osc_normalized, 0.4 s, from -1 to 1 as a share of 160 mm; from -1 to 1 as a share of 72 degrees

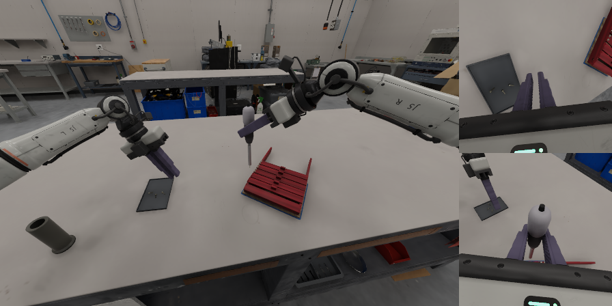R 598 -33 227, 41 63 -66, 83 -56 -3, 30. L 553 216 77, 1 -43 -90, 7 -90 43, 12. Base. Camera 158 3 448, 82 3 -57, 4 -100 0

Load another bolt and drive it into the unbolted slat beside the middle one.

[-0.032, -0.115, -0.127, 0.066, -0.042, 0.260, 0.69, -0.084, 0.206, -0.091, 0.202, 0.106, 0.350, 0.81, 0.000, 0.000, 0.000]
